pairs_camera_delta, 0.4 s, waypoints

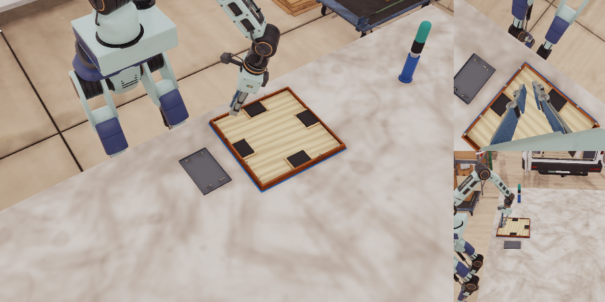R 25 -136 1407, -27 53 80, 8 -82 57, 19. Base. Camera 1099, -1 -63 -78

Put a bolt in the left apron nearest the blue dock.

position x=-70 y=+75 z=-34 rotation rx=-1.5 ry=-35.1 rz=-3.2 grip=+3 | base forward=+0 left=+0 turn_left=+0.0
